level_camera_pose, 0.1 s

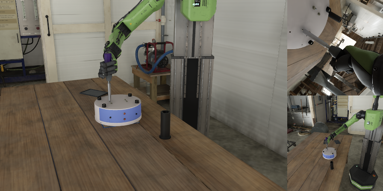R -197 269 1150, -65 16 -75, 76 14 -63, 0, tips 35 65 102, 20 37 69, 5 37 68, -9 33 64. Base. Camera 508, 0 31 95, 100 1 0
R451567538435516425576514437000t500500500i500500500m500500500r500500500 B500500500

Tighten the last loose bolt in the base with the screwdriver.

R451568537435516426576514436000t498506496i501507487m500508489r499508488
